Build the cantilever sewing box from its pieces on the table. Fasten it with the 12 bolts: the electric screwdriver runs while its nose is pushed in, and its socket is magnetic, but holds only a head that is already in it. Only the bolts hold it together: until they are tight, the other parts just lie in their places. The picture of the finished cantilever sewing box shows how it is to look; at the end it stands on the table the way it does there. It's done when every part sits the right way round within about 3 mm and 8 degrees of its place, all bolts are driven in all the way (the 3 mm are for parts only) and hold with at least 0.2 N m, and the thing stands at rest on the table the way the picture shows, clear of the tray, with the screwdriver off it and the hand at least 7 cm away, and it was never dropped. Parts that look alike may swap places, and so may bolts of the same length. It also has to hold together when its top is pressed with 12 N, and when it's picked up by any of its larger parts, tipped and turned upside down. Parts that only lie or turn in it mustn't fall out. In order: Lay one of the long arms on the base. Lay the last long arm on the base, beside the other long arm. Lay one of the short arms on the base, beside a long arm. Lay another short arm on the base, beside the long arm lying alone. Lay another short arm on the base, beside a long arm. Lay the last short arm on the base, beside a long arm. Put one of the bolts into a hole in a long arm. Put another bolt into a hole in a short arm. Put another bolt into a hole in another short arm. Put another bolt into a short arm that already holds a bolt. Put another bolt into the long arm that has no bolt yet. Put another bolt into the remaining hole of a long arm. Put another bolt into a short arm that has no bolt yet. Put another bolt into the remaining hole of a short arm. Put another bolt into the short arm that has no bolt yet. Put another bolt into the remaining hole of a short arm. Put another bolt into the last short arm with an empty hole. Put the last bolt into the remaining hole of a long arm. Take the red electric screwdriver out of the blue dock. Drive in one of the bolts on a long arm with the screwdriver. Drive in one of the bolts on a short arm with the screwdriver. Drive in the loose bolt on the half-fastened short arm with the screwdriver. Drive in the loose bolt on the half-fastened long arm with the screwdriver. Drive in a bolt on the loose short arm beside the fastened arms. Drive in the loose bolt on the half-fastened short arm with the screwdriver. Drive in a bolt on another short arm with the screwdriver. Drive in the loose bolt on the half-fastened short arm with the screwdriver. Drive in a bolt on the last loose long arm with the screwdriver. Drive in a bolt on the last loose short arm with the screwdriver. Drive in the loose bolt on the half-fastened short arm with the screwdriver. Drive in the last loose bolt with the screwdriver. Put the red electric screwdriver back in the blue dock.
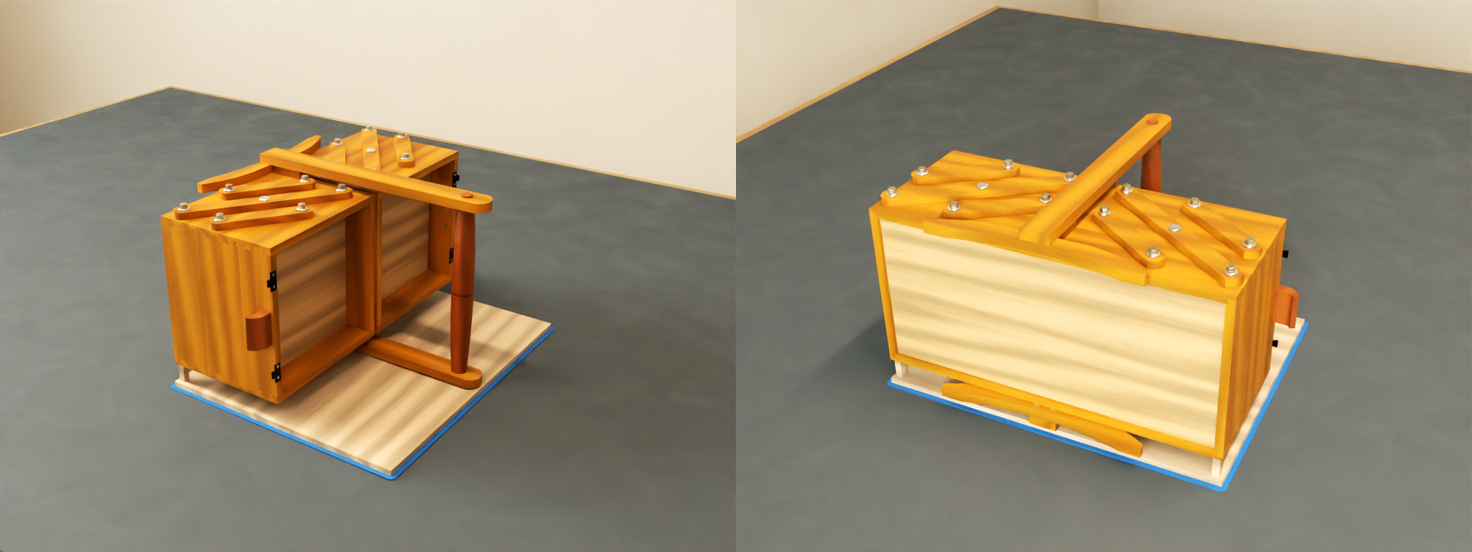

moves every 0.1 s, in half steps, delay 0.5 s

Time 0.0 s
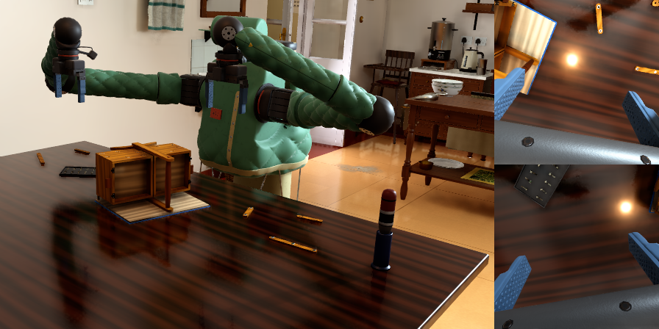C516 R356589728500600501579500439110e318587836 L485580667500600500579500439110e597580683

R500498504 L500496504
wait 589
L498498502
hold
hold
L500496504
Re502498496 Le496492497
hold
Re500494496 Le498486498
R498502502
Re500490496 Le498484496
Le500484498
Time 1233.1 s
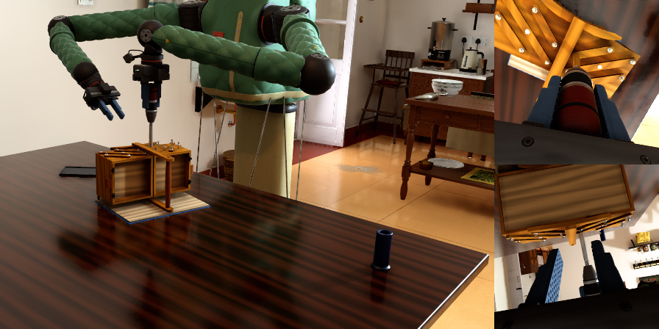C516 R395603728560556443569500573033e311541872 L427587698499600500561500579035e550550673

hold
hold
hold
hold
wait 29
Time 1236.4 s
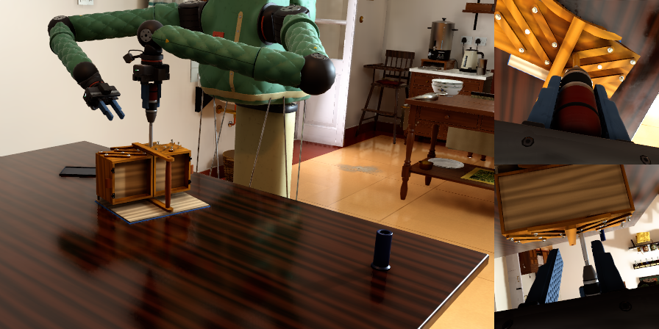C516 R395603728560556443569500573033e311541872 L427587698499600500561500579035e550550673

hold
hold
hold
hold
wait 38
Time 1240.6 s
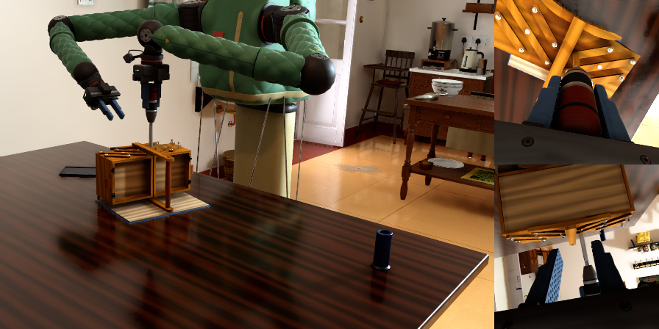C516 R395603728560556443569500573033e311541872 L427587698499600500561500579035e550550673

hold
hold
hold
hold
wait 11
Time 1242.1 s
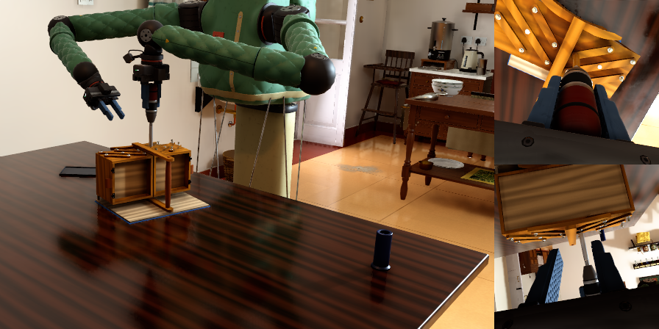C516 R395603728560556443569500573033e311541872 L427587698499600500561500579035e550550673

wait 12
L502502500
hold
L502502502
L500502502
L500504502
hold
L500502500
hold
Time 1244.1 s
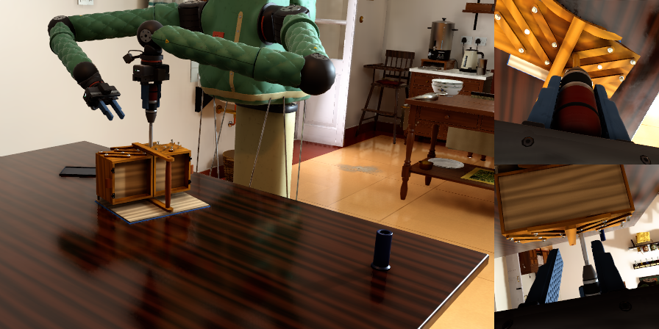C516 R395603728560556443569500573033e311541872 L427587698499600501561500579035e550550673

L504502500
hold
hold
L504502502
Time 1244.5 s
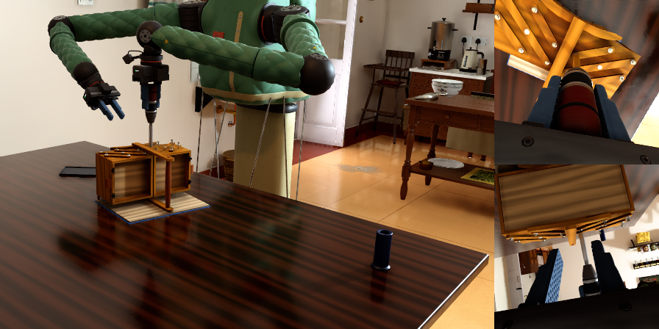C516 R395603728560556443569500573033e311541872 L427587698500600500561500579035e549550673

hold
hold
L502504502
hold
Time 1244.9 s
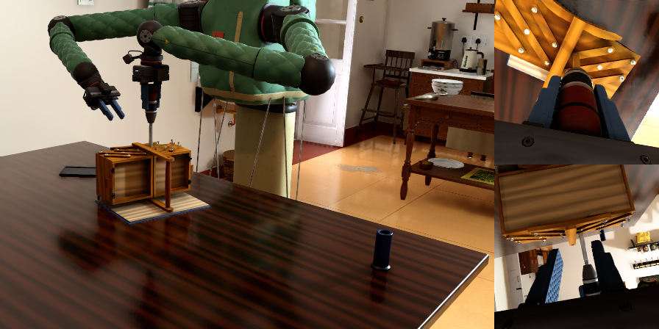C516 R395603728560556443569500573033e311542872 L427587698500600501561500579035e550551673

hold
hold
hold
L502504502
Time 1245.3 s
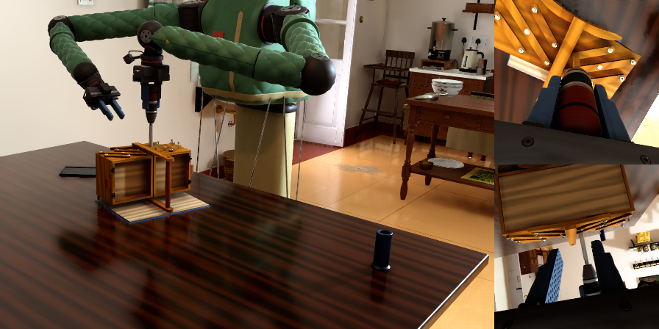C516 R395603728560556443569500573033e311542872 L427587698499600500561500579035e550551673

hold
hold
hold
hold
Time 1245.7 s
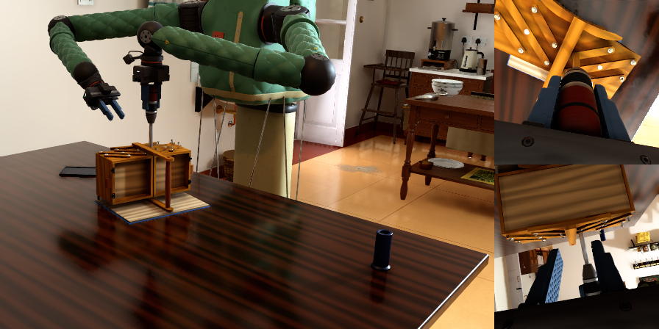C516 R395603728560556443569500573033e311541872 L427588698499600500561500579035e550551673

L502502500
hold
L502504502
L502504502
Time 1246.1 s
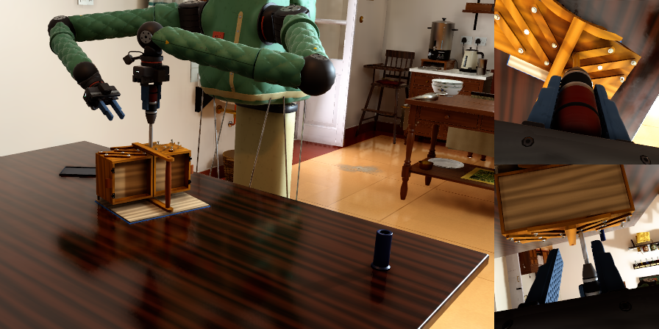C516 R395603728560556443569500573033e311541872 L427588698499600500561500579035e550551673

hold
hold
hold
L502504500
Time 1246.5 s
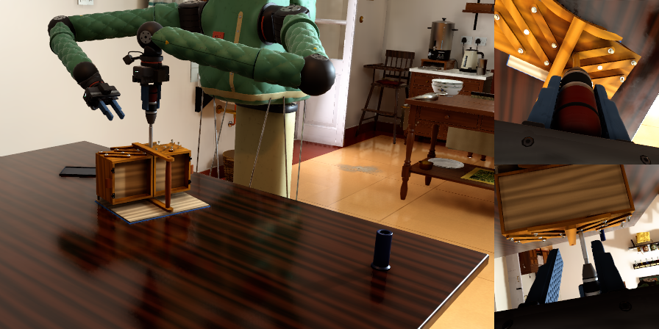C516 R395603728560556443569500573033e311541872 L427588698500600501561500579035e550551673

hold
hold
hold
hold
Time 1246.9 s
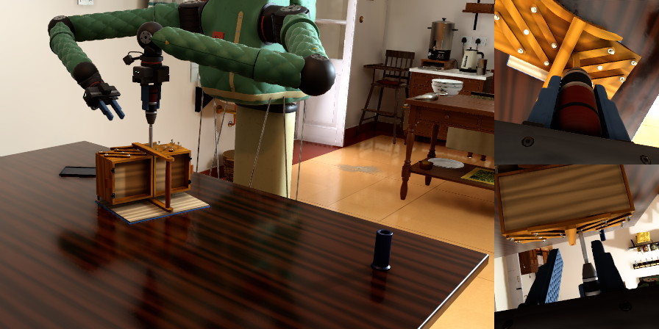C516 R395603728560556443569500573033e311541872 L427588698500600500561500579035e550551673

L504504502
hold
L502504500
L502504500
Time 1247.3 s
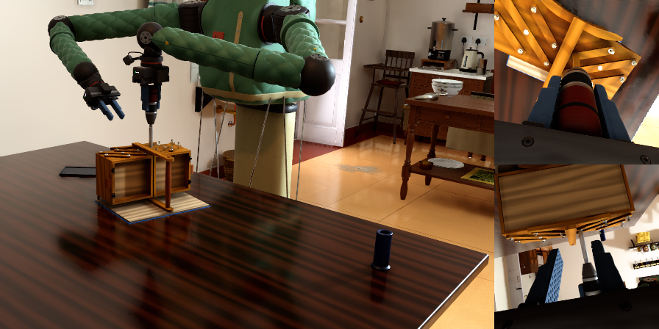C516 R395603728560556443569500573033e311542872 L427588698500600501561500579035e550551673

L502504502
hold
hold
hold
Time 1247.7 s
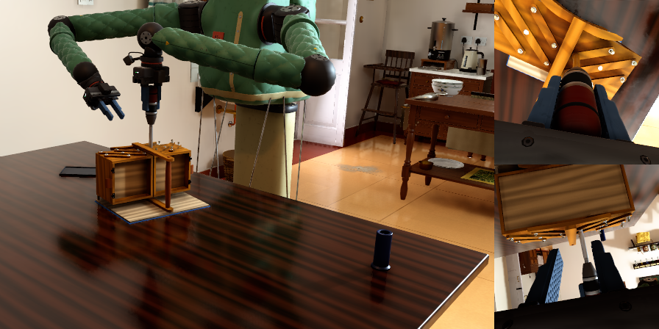C516 R395603728560556443569500573033e311542872 L427588698499600500561500579035e550551673

hold
L502504502
hold
hold
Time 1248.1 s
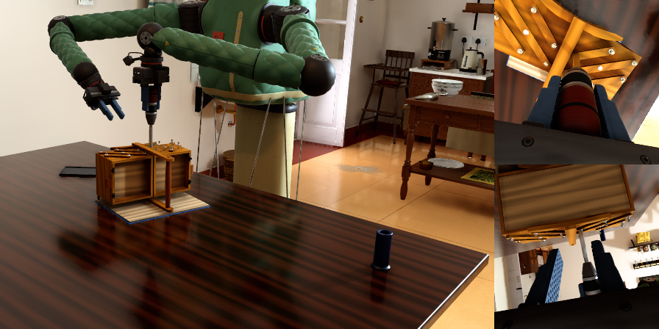C516 R395603728560556443569500573033e311542872 L427589698499600500561500579035e550551673

hold
hold
L502504502
hold
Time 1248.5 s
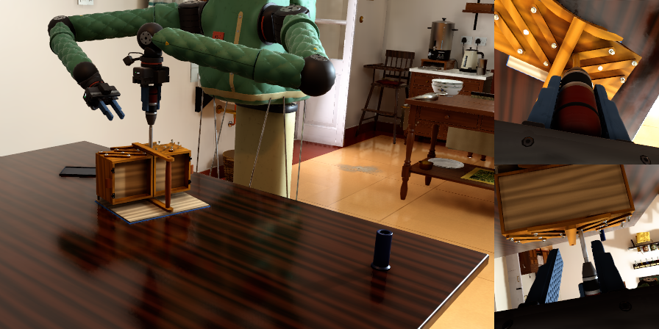C516 R395603728560556443569500573033e311542872 L427589698499600500561500579035e550551673

hold
hold
hold
hold
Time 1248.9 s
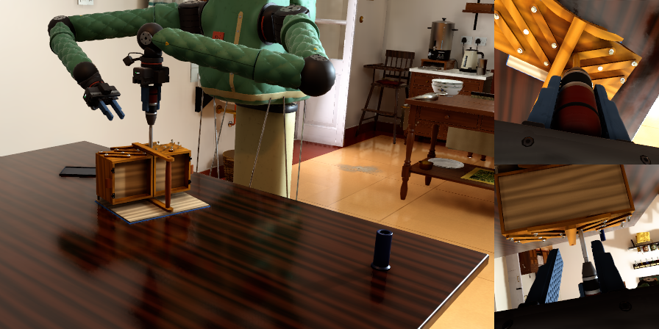C516 R395603728560556443569500573033e311541872 L427589698499600500560500580035e550551673

hold
hold
hold
hold
